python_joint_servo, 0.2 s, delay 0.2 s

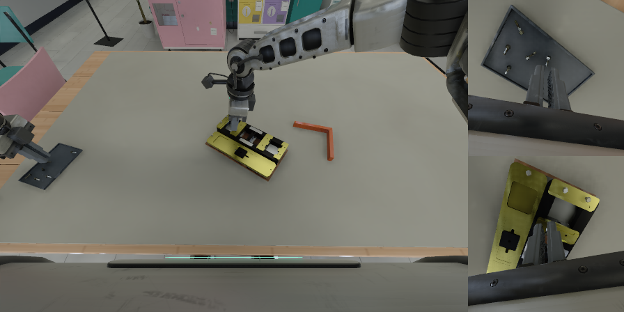R joints 101 6 -125 76 -65 55 149, 487 0 68, 1 11 -99, 100 0 1, 6. L joints 67 79 -85 68 -87 72 86, 388 583 35, 0 0 -100, 99 14 0, 8. Torso joints 367. Base. Head 0 57. Camera 110 0 467, 55 0 -84, 0 -100 0
right.servo_j([1.770, 0.103, -2.185, 1.324, -1.132, 0.966, 2.596])
right.gripper.move(0.006)
left.servo_j([1.164, 1.370, -1.479, 1.180, -1.521, 1.257, 1.504])
left.gripper.move(0.008)
torso.move(0.367)
base.move(0.000, 0.000, 0.000)
head.move(0.000, 0.994)

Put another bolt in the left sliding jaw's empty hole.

right.servo_j([1.765, 0.103, -2.188, 1.324, -1.136, 0.961, 2.596])
right.gripper.move(0.000)
left.servo_j([1.132, 1.347, -1.488, 1.150, -1.512, 1.216, 1.496])
left.gripper.move(0.009)
